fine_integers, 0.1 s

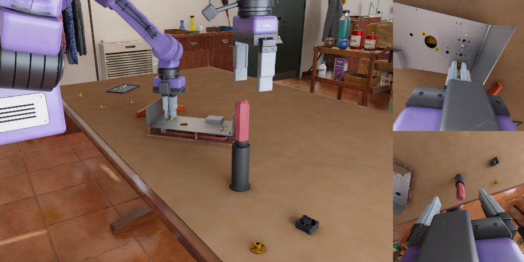R 470 -329 1002, 0 0 -100, -21 -98 0, 94. L 502 111 805, 0 0 -100, -64 77 0, 10. Base. Camera 10 -875 1155, 48 80 -35, 85 -52 -2
46978,-32922,100174,-31230,3259,-29,9400,50202,11084,80514,-10644,29540,-18,976,0,0,0

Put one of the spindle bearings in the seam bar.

46980,-32918,100170,-31231,3261,-30,9400,50162,10994,80500,-10642,29540,-19,2476,0,0,0
